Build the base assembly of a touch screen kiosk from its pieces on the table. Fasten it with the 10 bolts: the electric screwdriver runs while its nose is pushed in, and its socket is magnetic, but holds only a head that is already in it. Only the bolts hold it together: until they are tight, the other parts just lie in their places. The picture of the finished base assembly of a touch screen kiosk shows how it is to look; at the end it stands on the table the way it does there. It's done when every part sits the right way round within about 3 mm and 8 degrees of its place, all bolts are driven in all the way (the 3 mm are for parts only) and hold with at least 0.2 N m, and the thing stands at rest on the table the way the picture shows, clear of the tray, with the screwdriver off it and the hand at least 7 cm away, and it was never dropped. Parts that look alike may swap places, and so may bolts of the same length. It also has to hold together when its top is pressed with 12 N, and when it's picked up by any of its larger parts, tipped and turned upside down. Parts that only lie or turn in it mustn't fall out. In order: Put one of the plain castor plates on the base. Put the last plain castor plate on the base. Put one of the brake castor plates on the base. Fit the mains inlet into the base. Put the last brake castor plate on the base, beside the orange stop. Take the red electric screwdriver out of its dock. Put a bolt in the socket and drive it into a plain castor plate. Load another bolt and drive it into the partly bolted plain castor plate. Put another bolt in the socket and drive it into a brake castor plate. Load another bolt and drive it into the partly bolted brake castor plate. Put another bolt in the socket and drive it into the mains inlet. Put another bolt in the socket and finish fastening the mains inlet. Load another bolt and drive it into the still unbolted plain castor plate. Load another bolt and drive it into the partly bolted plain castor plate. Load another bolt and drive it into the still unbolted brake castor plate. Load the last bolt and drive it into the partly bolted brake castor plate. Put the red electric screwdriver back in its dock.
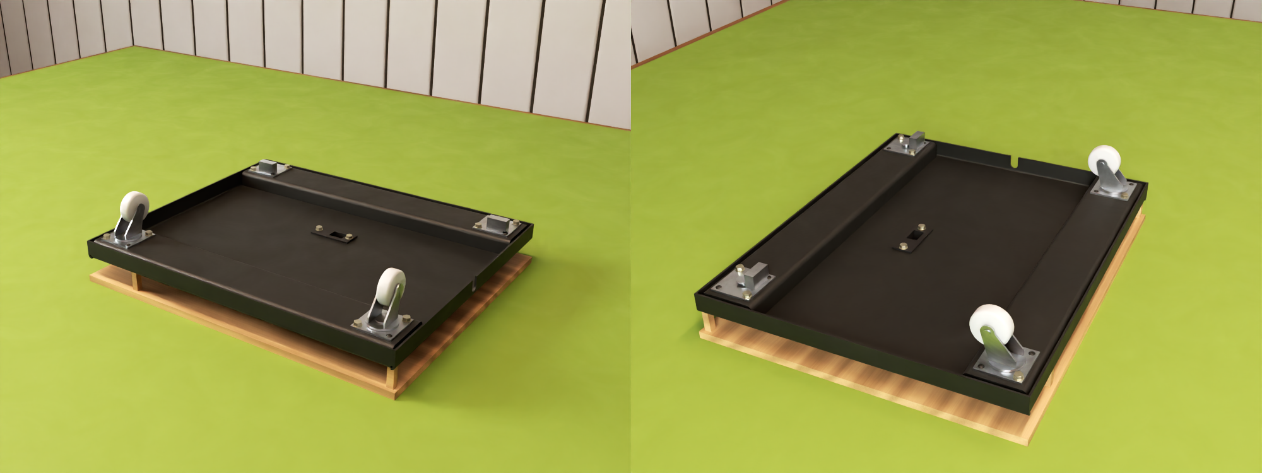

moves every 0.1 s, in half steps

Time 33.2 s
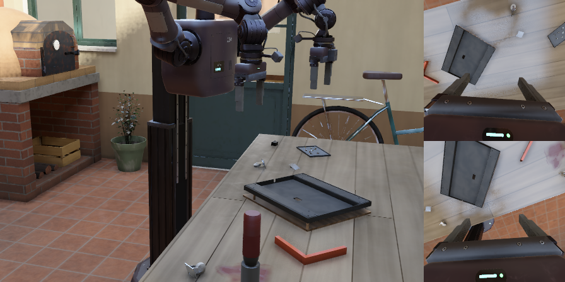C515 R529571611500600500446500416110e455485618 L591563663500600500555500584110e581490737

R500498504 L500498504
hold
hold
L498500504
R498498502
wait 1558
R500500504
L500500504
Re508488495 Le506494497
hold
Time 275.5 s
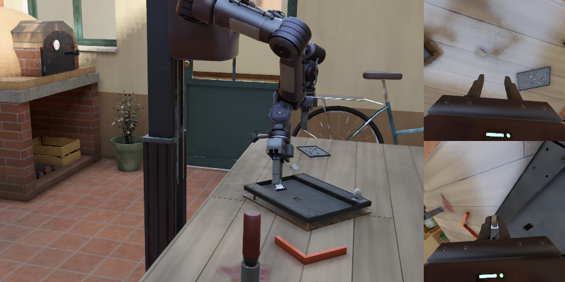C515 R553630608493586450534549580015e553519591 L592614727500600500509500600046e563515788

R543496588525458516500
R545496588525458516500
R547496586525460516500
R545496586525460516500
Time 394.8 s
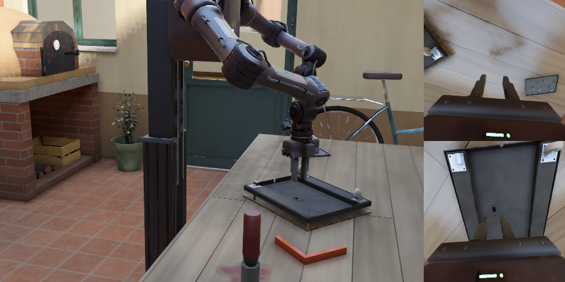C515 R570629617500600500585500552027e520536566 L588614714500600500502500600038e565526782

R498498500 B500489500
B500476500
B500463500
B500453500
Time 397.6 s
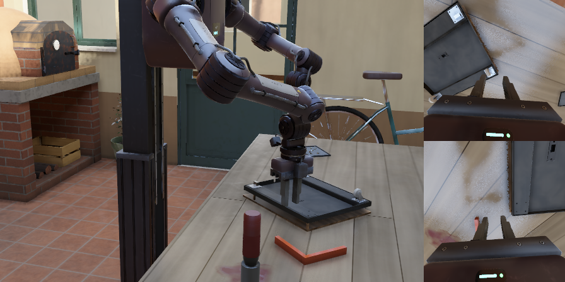C515 R555629567500600500586500551027e506536517 L573614666500600500502500600038e551526733

R480500478500516500507
R469502463500528500500
R458504448500538500500
R449506434500548498500
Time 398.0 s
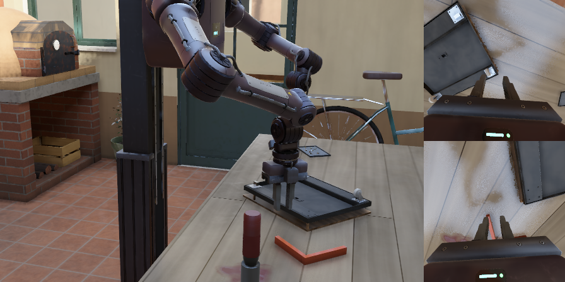C515 R548630558500600500596500529024e498534512 L573614666500600500502500600038e551526733

R442510425500554500500
R440510425500556500500
R440508427500558500500
R440508427500558500500
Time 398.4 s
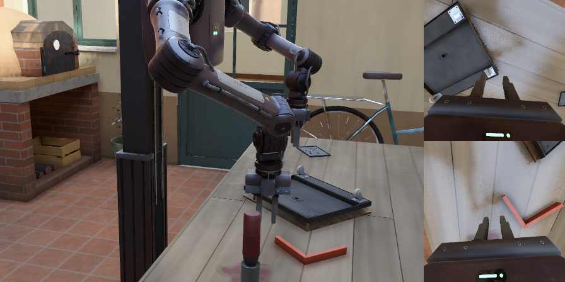C515 R535632541500600500599500486024e482528505 L573614665500600500502500600038e551526733

R440506425500556500500
R438504423500556500500
R438502423500556500500
R440502425500556500500
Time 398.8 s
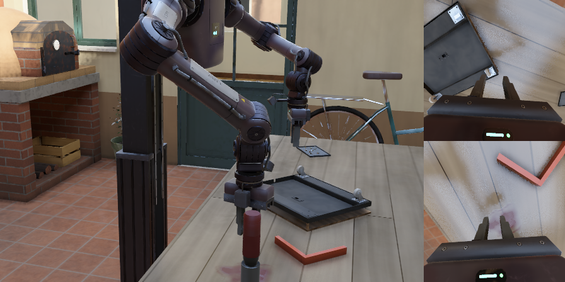C515 R522633524500600500583500445024e469519501 L573614665500600500502500600038e551526733

R442504425500556500500
R440506425500558500500
R438506425500558500500
R438504427500556500500
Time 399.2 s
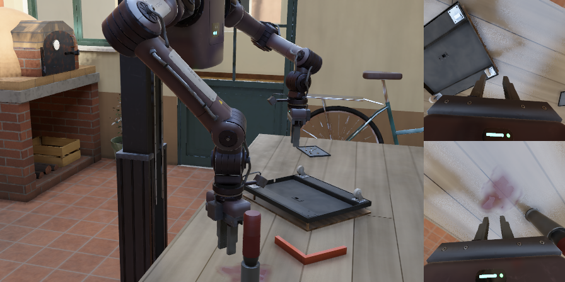C515 R509635507500600500552500414024e461510500 L573614665500600500502500600038e551526733

R438504427500556500500
R438504423500556500500
R440504423500556500500
R440504425500558500500
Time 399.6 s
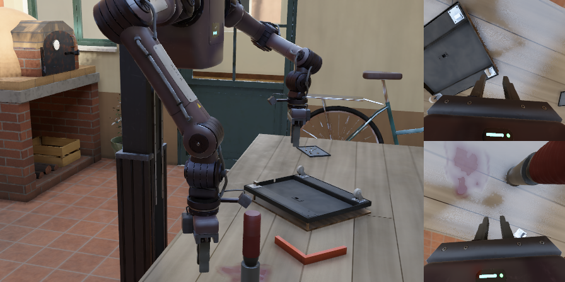C515 R496636490500600501510501401024e457503500 L573614665500600500502500600038e551526733

R440506425498558500500
R442506425498556500500
R444506427500554500500
R449506436500550500500
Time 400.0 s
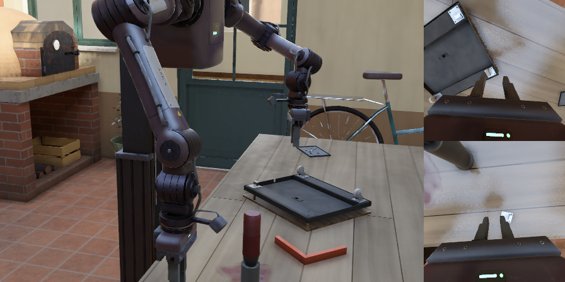C515 R484638473500600501468501405024e456503500 L573614665500600500502500600038e551526733

R456504446498542500500
R467502463498528500500
R478500480500516500500
R489498493500508500500
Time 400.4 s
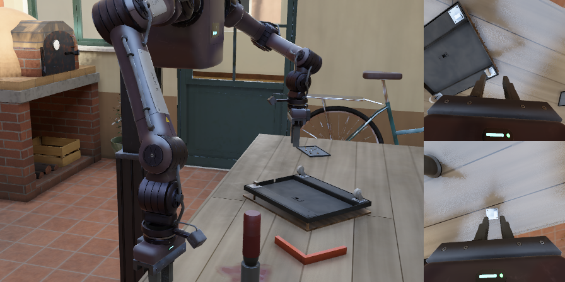C515 R477639465500600501450500413024e456504500 L573614665500600500502500600038e551526733

hold
hold
R500498502
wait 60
R498500502
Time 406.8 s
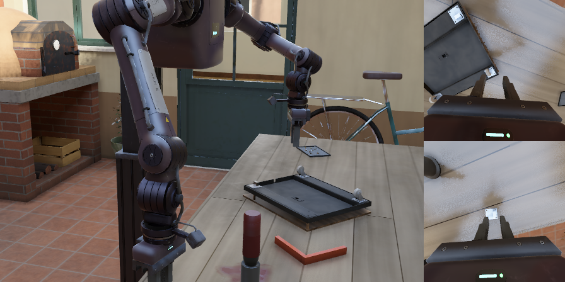C515 R477639465500600500450500413024e456505500 L573614665500600500502500600038e551526733

R498504502
R498510504
R498518504
R498526504
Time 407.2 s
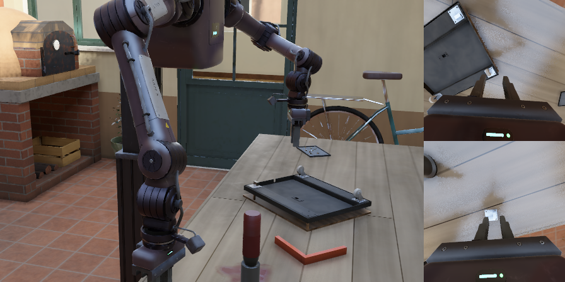C515 R477642465500600500450500413024e457507500 L573614665500600500502500600038e551526733

R498530504
R498528504
R498522502498502500500
R498516502
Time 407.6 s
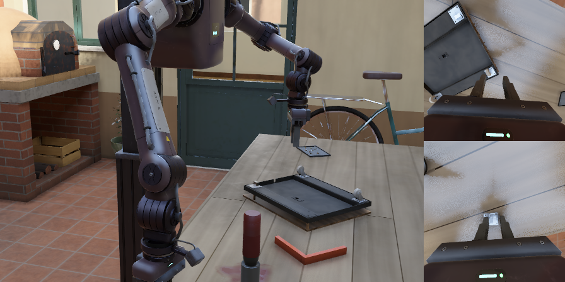C515 R477648465500600500449500414024e458513501 L573614665500600500502500600038e551526733

R498508502
R498504502
hold
hold
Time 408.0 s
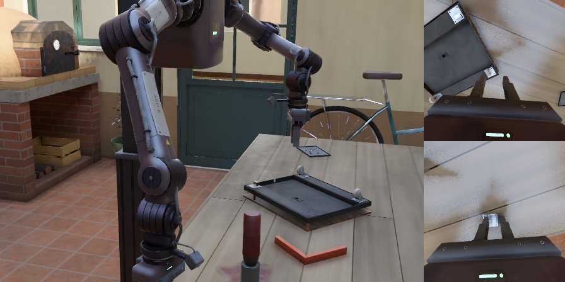C515 R477649465500600500449500414024e459515501 L573614665500600500502500600038e551526733

R498498502500500498476
hold
R500498502500500500500
hold
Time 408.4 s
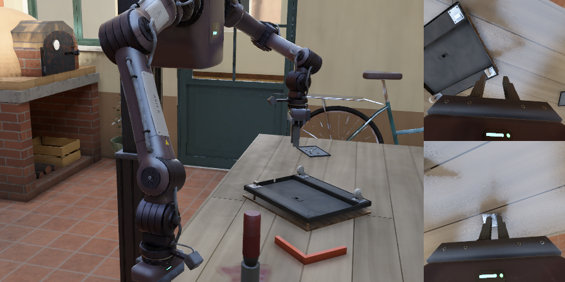C515 R477650465500600500449500414008e459515502 L573614665500600500502500600038e551526733

hold
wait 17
R498496502
R498492502
R498482502
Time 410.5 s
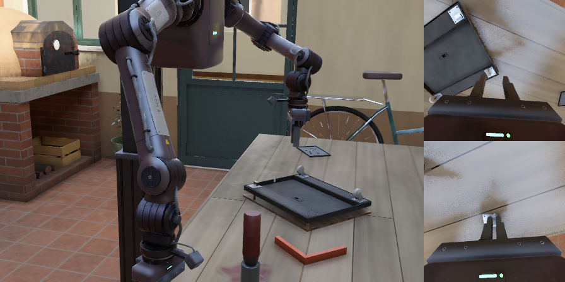C515 R477649466500600500449500414007e459514501 L573614665500600500502500600038e551526733

R500466502
R503454506
R512450519
R521452534
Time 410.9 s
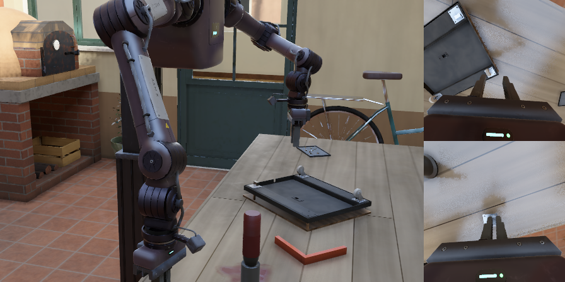C515 R478640467500600500449500414007e456505500 L573614665500600500502500600038e551526733

R534464553
R546478568
R554488579
R556490579500498500500
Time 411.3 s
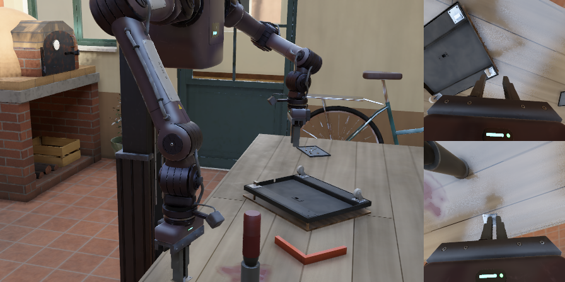C515 R488635481500600500449500414007e455500500 L573614665500600500502500600038e551526733

R553492581500494500500
R555490581500490500500
R557492581502478500500
R561496581502464500500
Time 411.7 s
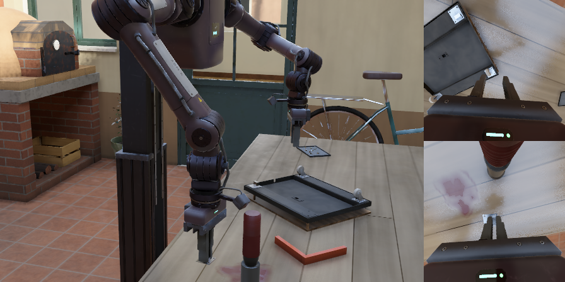C515 R501633498500600500458500409007e457502500 L573614665500600500502500600038e551526733

R562496579500448500500
R566494578500438498500e530540499
R564494580500434500500
R568492580500432500500
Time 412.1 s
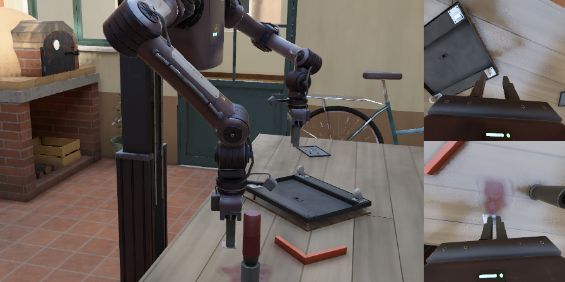C515 R515633515501600500501500400007e462511500 L573614665500600500502500600038e551527733

R562492579500432500500
R564492576500434500500
R562494573500434500500
R564494574500432500500
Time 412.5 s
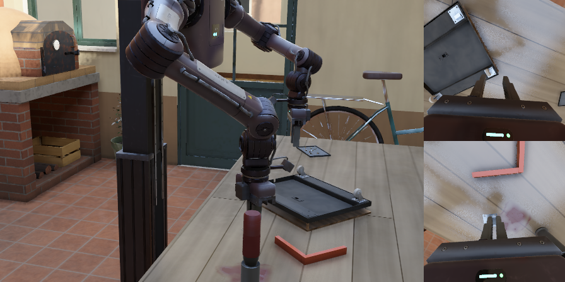C515 R529631532500600501551501414007e473522502 L573614665500600500502500600038e551527733

R564496576500432500500
R562496575500432500500
R562494575500432500500
R564494576500432498500
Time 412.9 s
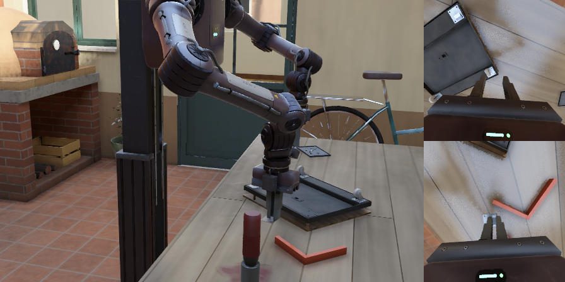C515 R544630549500600501587501452007e489531507 L573614665500600500502500600038e551527733

R564496576500432498500
R562496575500434500500
R562496575500434500500
R560498575500432500500e581504559
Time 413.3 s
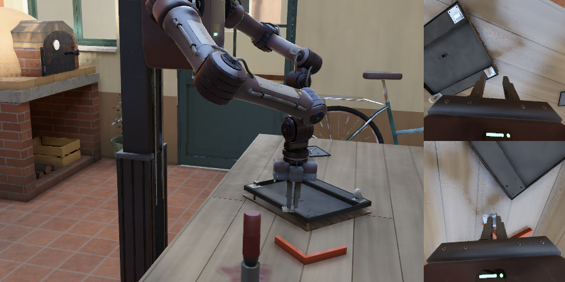C515 R558630565499600501600501502007e507537518 L573614665500600500502500600038e551527733

R560498571500436498500
R557500565500442498500
R542510550500452500500
R531518533500466498500
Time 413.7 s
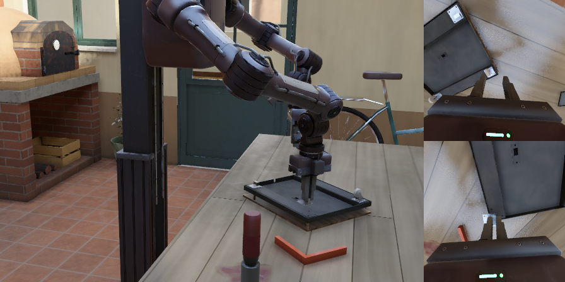C515 R571631580499600500590501545007e521537530 L574614666500600500502500600038e551526733

R517526517500482498500
R503528506500492498500
R498522502
R498514500
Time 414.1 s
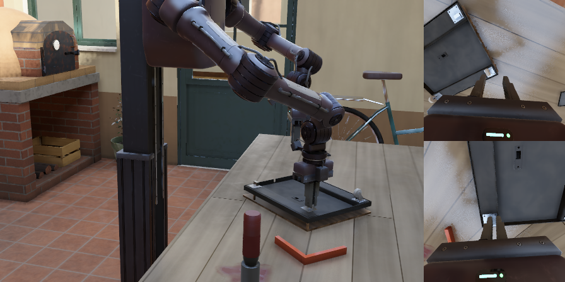C515 R573637582500600500585500553007e523538535 L573614666500600500502500600038e551526733

R498506500
hold
hold
hold
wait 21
